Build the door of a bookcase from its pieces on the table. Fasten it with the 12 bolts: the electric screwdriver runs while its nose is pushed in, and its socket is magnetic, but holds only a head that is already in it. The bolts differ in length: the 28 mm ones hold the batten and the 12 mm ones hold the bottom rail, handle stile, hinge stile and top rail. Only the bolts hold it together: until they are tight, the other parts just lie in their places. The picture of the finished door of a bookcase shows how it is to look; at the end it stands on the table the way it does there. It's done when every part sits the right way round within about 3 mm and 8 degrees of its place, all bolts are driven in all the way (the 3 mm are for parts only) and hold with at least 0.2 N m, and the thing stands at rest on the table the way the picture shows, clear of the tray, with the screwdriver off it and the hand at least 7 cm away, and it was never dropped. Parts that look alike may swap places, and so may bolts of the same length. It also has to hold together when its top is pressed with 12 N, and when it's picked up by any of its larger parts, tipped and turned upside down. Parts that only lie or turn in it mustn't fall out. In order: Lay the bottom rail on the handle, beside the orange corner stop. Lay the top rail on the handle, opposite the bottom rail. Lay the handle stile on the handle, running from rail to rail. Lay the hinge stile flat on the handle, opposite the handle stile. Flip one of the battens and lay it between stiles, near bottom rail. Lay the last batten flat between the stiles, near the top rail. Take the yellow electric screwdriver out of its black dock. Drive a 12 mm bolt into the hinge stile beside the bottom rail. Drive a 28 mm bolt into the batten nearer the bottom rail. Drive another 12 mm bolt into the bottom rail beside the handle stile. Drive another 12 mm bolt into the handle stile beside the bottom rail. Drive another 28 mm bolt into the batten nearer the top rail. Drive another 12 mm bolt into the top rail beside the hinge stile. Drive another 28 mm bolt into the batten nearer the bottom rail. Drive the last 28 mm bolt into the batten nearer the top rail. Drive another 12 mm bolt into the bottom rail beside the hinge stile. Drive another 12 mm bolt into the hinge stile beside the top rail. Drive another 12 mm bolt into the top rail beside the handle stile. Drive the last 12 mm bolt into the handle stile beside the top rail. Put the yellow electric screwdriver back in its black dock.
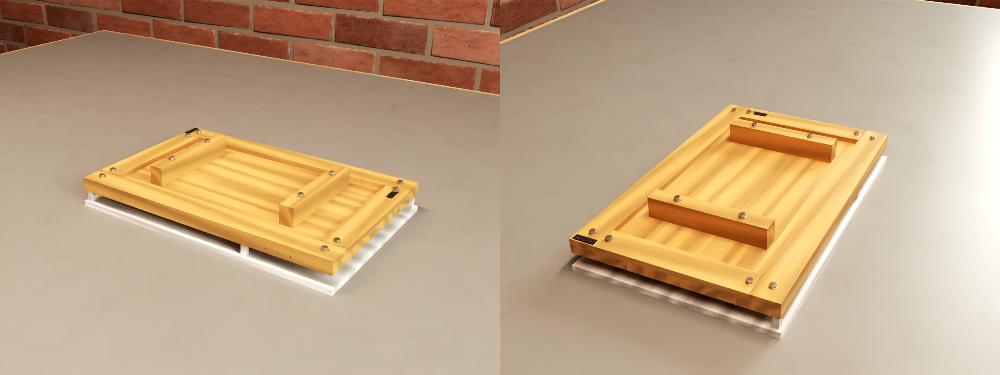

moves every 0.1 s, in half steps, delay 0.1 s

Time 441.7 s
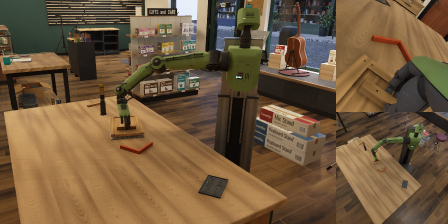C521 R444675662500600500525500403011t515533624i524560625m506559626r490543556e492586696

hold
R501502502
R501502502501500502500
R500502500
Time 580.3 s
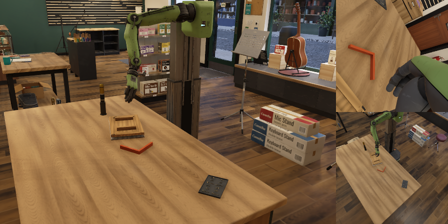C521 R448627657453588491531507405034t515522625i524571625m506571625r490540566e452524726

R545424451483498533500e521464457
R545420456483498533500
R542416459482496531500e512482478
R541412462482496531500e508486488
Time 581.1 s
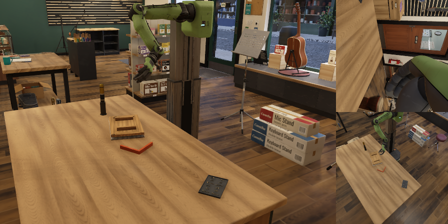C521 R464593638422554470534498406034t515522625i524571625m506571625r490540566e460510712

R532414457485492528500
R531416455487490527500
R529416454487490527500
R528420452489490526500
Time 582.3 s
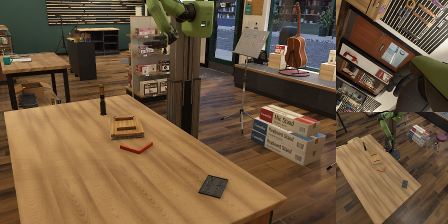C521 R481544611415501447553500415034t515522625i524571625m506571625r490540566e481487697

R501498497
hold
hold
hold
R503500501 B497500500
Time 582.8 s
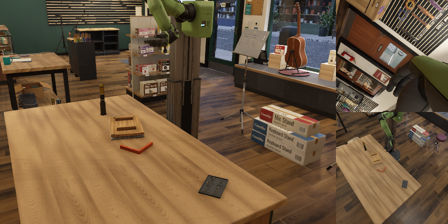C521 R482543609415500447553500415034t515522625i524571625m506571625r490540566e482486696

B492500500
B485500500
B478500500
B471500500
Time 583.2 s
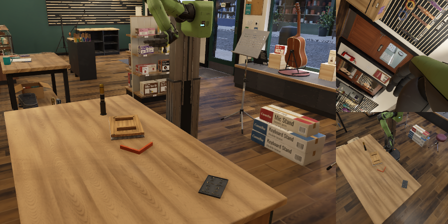C521 R481543611415500447553501415034t515522625i524571625m506571625r490540566e481486699

B464500500
B458500500
B452500500
B447500500
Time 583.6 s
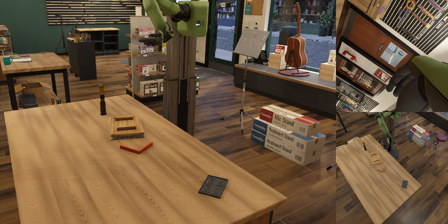C521 R474543624415500447553500415034t515522625i524571625m506571625r490540566e473486711

B441500500
B437500500
B433500500
B431500500
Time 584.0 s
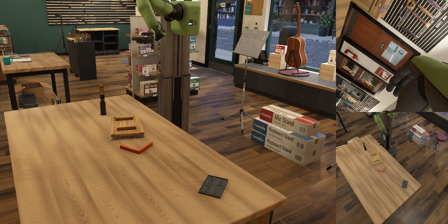C521 R462543645415500447553500415034t515522625i524571625m506571625r490540566e462486732

B428500500
B426500500
B424500500
B424500500
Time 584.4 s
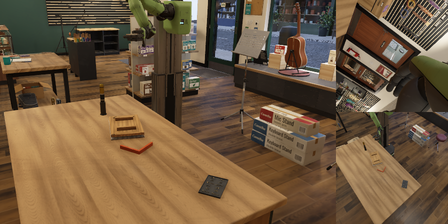C521 R447543671415500447553500415034t515522625i524571625m506571625r490540566e447486758

B424500500
B425500500
B426500500
B429500500
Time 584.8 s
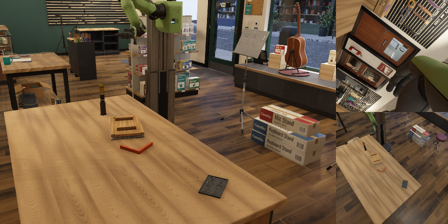C521 R431543699415500447553500415034t515522625i524571625m506571625r490540566e431486786

B431500500
B435500500
B438500500
B443500500
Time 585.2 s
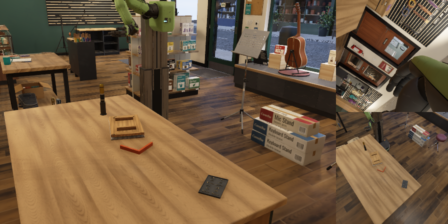C521 R417542724415500447553500415034t515522625i524571625m506571625r490540566e417486811

B448500500
B454500500
B460500500
B467500500
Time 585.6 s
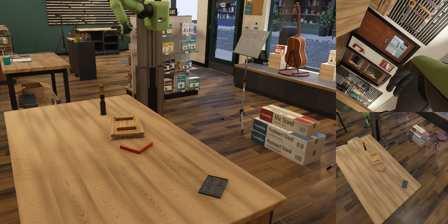C521 R406542743415500447553500415034t515522625i524571625m506571625r490540566e406486830

B473500500
B480500500
B486500500
hold
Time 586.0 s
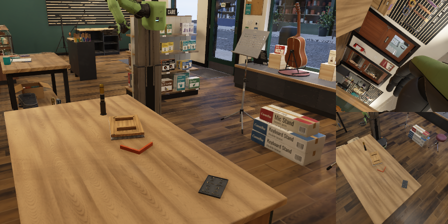C521 R400542754415500447553500415034t515522625i524571625m506571625r490540566e400486840

hold
hold
hold
hold
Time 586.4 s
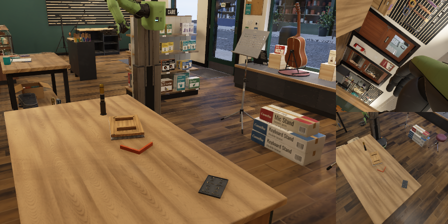C521 R399543755415500447553500415034t515522625i524571625m506571625r490540566e399486841

hold
hold
hold
hold
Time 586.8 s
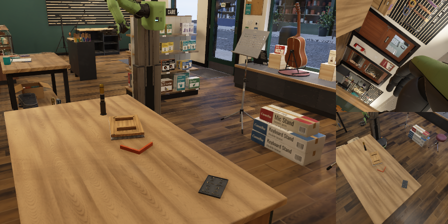C521 R399542755415500447553500415034t515522625i524571625m506571625r490540566e399486841

hold
hold
hold
hold
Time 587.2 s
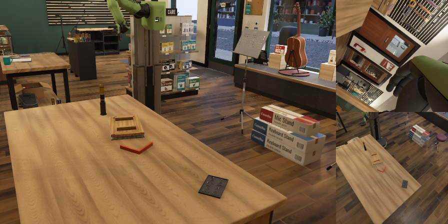C521 R399543754415500447553500415034t515522625i524571625m506571625r490540566e399486841

R500506500
R502520499e500520500
R502536499e498538501
R500550500e497552503
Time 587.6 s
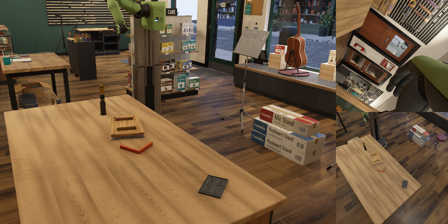C521 R399544755415500447553500415034t515522625i524571625m506571625r490540566e400487841

R500556500e498558501
R500562500e498566501
R502566499e497572503
R504564498e494576507
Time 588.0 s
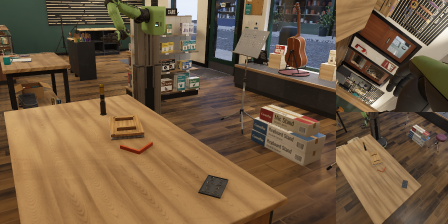C521 R399556755415500447553500415034t515522625i524571625m506571625r490540566e400498841

R504558498e489576509
R502548499e486570512
R502534499e483560516
R503520501e485544515
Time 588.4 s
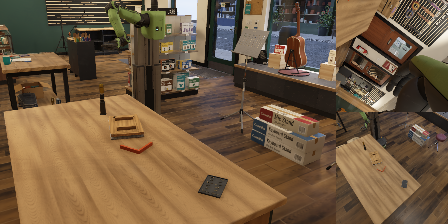C521 R399568755415500447553501415034t515522625i524571625m506571625r490540566e401509840

hold
hold
hold
hold
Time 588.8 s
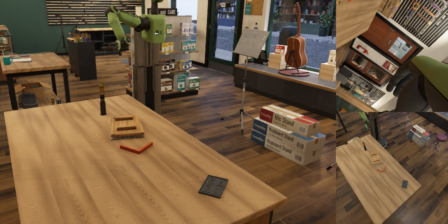C521 R399571755415500447553500415034t515522625i524571625m506571625r490540566e399514841

hold
hold
R500500500
hold
R502502499e497508503
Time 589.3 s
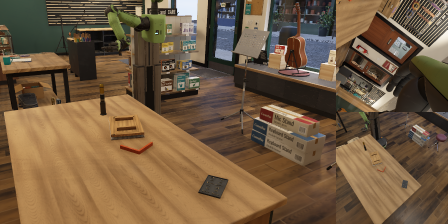C521 R399571755415500447553500415034t515522625i524571625m506571625r490540566e400514841

R500514500e497518503
R500530500e498532501
R500544500e500544500
R502554499e500556500
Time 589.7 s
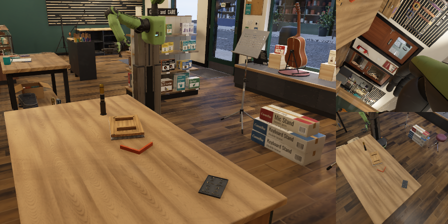C521 R399575755415500447553500415034t515522625i524571625m506571625r490540566e399517841

R502560499e498564501
R502564499e497570503
R502566499e493576505
R502560499e490576508
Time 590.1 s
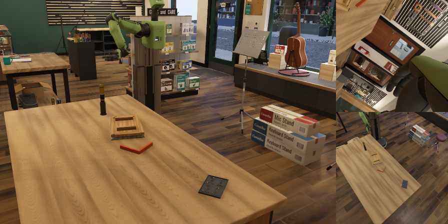C521 R399588755415500447553501415034t515522625i524571625m506571625r490540566e400528840

R502554499e487574512
R502540499e484566513
R502526499e485552515
Re486534512
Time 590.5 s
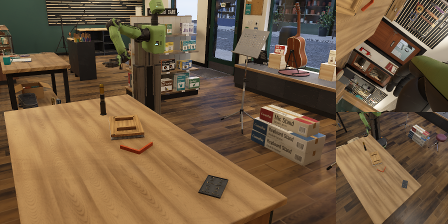C521 R399598755415500447553501415034t515522625i524571625m506571625r490540566e401538840

hold
hold
hold
hold
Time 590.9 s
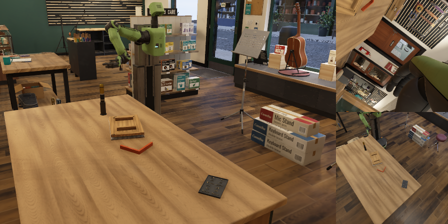C521 R399599755415500447553500415034t515522625i524571625m506571625r490540566e399542842

R502502499
hold
R500510500e500510500
R501522502e500524500
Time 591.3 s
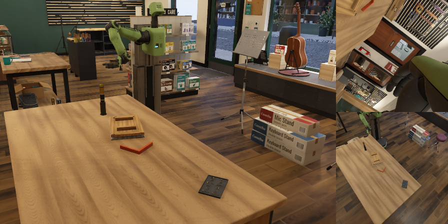C521 R399599755415500447553500415034t515522625i524571625m506571625r490540566e399542841

R500538500e498540501
R500550500e500552500
R502560499e498562501
R502564499e498568501
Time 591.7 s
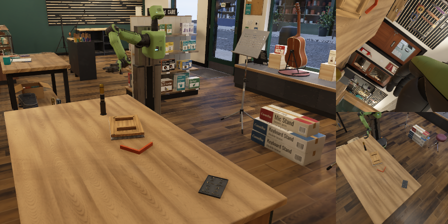C521 R399608755415500447553500415034t515522625i524571625m506571625r490540566e399549841

R502566499e495574504
R502564499e492576507
R502558499e489576511
R502546499e486570512
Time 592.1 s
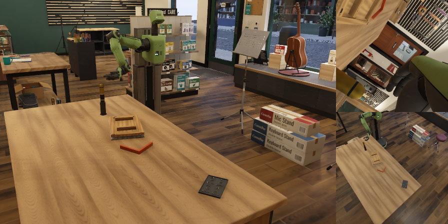C521 R399621755415500447553501415034t515522625i524571625m506571625r490540566e401560840

R504532498e485558515
R504516498e484540513
hold
hold
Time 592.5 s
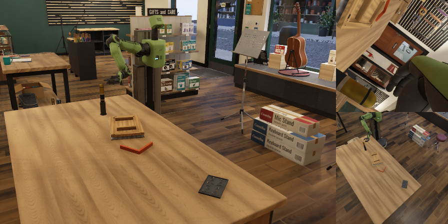C521 R399627755415500447553500415034t515522625i524571625m506571625r490540566e400570841

hold
hold
hold
hold
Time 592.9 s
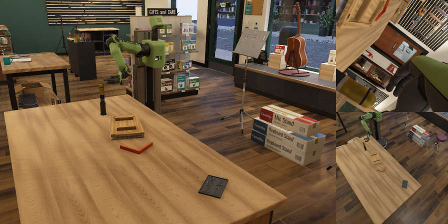C521 R399627754415500447553500415034t515522625i524571625m506571625r490540566e399570841

R500506500e498508501
R501518502e498520501
R500532500e498534501
R500546500e498546501
R500556500e498558501
